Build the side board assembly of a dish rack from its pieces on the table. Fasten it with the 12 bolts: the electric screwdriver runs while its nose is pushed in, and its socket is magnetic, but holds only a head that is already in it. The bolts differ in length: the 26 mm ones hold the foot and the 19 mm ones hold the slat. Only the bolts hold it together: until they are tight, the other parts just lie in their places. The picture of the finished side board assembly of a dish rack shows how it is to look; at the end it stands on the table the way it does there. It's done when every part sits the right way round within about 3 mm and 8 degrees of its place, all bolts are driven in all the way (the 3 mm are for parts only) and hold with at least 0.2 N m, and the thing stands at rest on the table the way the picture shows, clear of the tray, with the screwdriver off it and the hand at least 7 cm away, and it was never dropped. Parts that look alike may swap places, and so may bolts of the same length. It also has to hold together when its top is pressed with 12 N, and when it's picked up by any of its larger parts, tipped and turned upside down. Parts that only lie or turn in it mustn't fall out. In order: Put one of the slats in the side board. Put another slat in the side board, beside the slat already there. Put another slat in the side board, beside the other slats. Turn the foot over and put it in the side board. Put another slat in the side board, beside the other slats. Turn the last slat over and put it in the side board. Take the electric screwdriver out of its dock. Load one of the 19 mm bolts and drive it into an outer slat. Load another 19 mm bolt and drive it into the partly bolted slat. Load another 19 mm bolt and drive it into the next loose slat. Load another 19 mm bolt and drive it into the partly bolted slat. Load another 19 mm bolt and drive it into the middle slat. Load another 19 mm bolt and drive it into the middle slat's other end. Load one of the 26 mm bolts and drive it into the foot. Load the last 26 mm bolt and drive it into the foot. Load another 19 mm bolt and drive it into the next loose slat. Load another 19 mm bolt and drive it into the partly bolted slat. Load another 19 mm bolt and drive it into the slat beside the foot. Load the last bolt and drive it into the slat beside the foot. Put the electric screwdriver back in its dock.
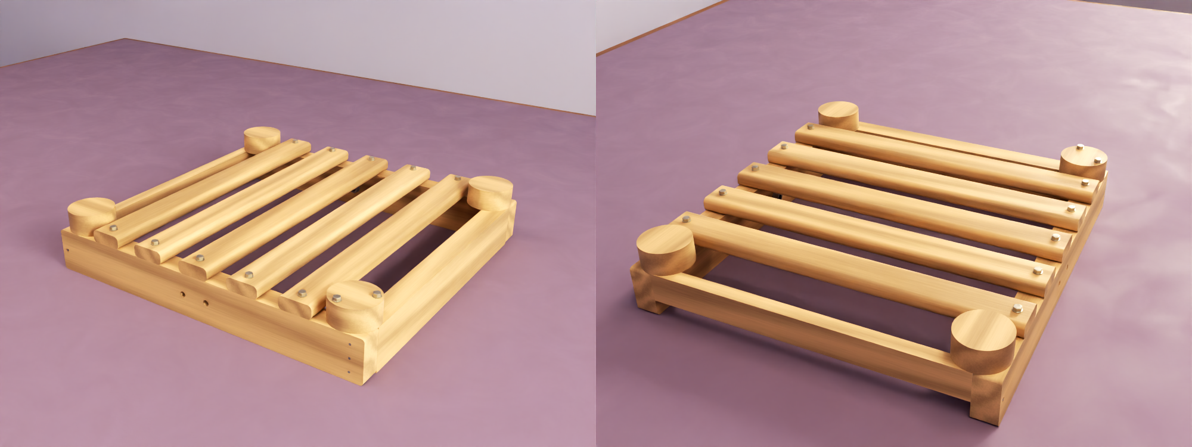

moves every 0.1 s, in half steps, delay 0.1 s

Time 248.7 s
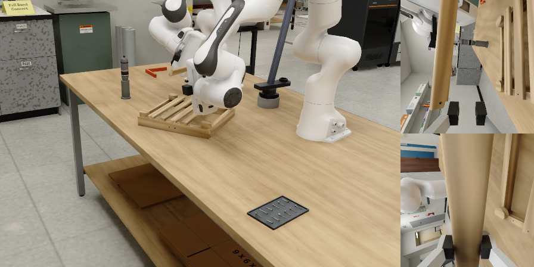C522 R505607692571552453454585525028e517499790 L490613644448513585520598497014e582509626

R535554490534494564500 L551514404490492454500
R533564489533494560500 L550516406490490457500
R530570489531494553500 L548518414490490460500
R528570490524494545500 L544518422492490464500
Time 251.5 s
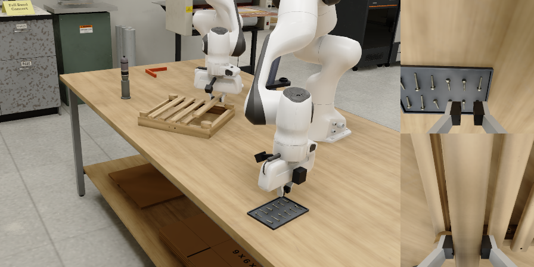C522 R520643688501600500409501541028e513508766 L561653517500600501574500567014e580524601

hold
hold
hold
hold
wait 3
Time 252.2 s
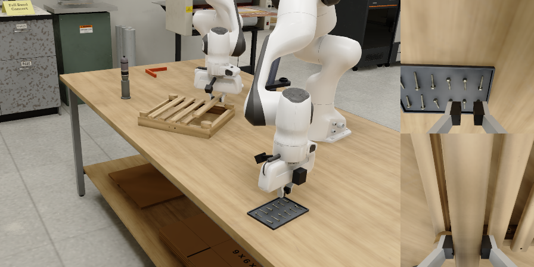C522 R520643688501600500409501541028e513508766 L561653517500600500574500567014e580524602

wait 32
R500502500
R500510500
R500520500
R500532500499500502500
R498536499
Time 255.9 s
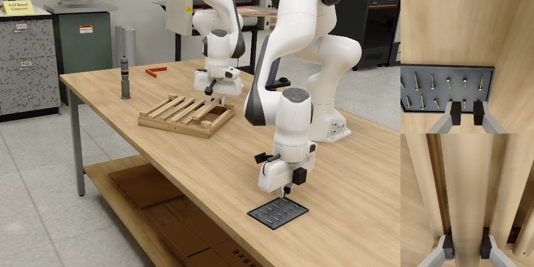C522 R520646688500600500409500541028e512509765 L561653517500600500574500567014e580524602

R500532500
R500522500
R500514500
hold
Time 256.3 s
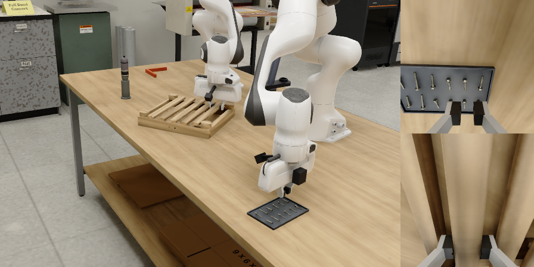C522 R520652688500600500409500541028e511512760 L561653517500600500574500567014e580524602

R500502500
R500502500
hold
R500502500
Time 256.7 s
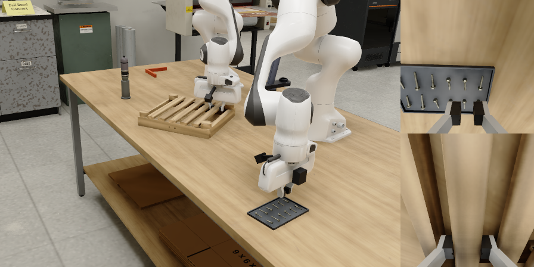C522 R520653688500600500409500541028e511513759 L561653517500600500574500567014e580524602

R500504500
hold
R500504500
hold
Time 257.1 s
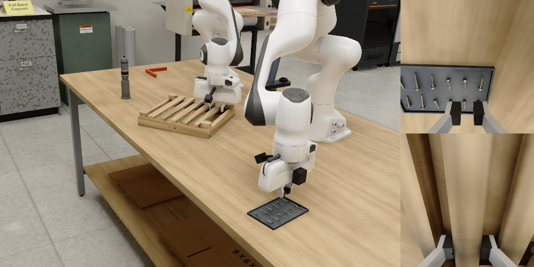C522 R520653688500600499409500541028e511513758 L561653517500600500574500567014e580524602

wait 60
R500502500500500500514
R500502500500500500510
hold
hold
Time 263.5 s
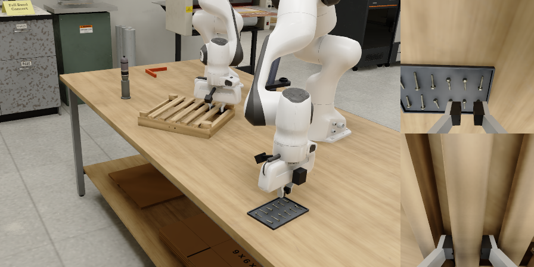C522 R520653688500600499409500541035e511513758 L561653517500600500574500567014e580524602

hold
hold
R500498500
R500490500
R499480502
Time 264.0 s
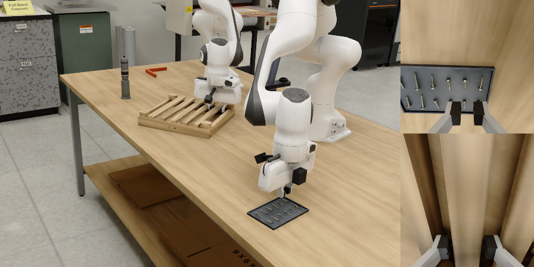C522 R520654688500600499409500541038e511513758 L561653517500600500574500567014e580524602

R496466502
R489456506500498500522
R473450516501496498500
R454452529503494500500
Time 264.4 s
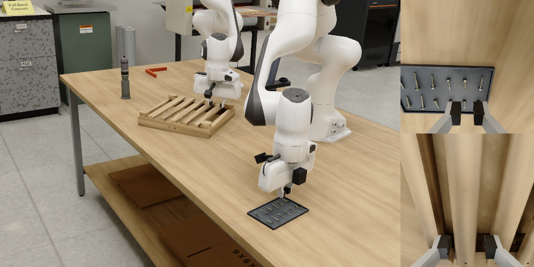C522 R519647689500600499409500541038e512510763 L561653517500600501574500567014e580524602

R433458540502492501500
R423462547500492500500
R413466552501492498500
R410468552501490498500
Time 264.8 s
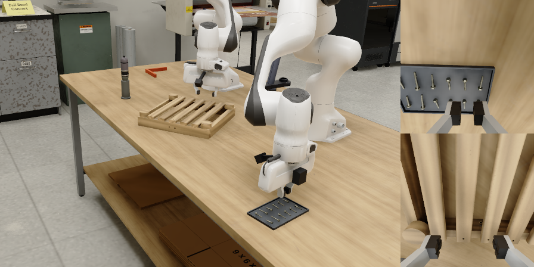C522 R506638696500600499406500535060e513503776 L561653517500600501574500567014e580524601

R410468552502490501500
R412468553502490501500
R410468555502490501500
R409468556502490501500
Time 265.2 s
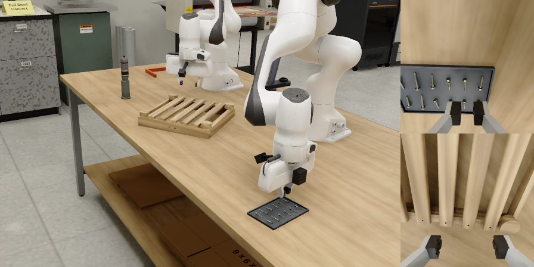C522 R485630709501600499404501527060e516499788 L561653517500600501574500567014e580524602

R410466555502490501500
R410466555502490501500
R409466556502490501500
R407466555502492501500
